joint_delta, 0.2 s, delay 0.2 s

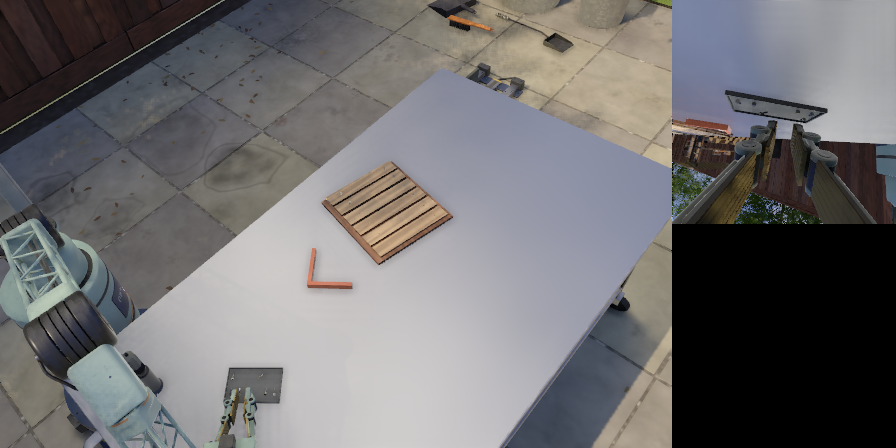R joints 68 62 81 33 96 21, 445 -549 55, 22 88 -42, -97 25 0, 22. Torso joints 10. Base. Camera 623 -1182 1404, 13 61 -78, 94 -33 -10

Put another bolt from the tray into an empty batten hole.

R523510492491502494500 B500500500
